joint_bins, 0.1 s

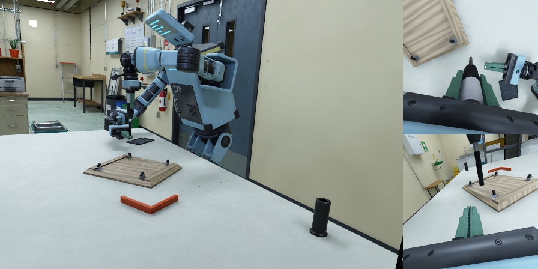R joints 58 15 -58 71 -59 55 -92, 452 90 80, -16 97 -16, 99 17 1, 2. L joints 121 38 -96 105 97 -87 67, 475 163 249, -1 1 -100, 0 -100 -1, 31. Torso joints 450. Base. Camera 966 1506 419, -55 -81 -20, -83 55 6

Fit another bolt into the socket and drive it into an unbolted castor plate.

128 128 128 128 128 128 128 0 129 121 130 128 130 127 135 1 128 128 128 128
